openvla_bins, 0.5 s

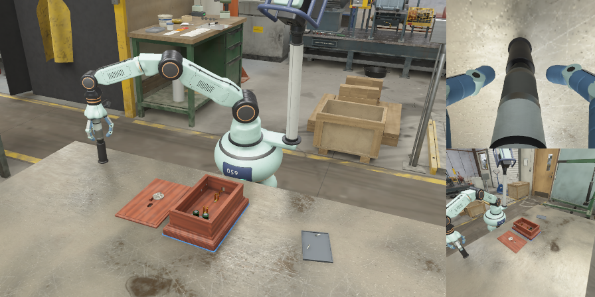R -560 -63 1800, -1 90 45, 60 36 -72, 61, tips 0 -39 146, 34 19 146, -34 19 147. Base. Camera 907, 2 -89 -45

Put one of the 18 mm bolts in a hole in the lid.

129 79 102 128 128 128 111 128 128 128 128 128 128 128 128 128 128 128 128
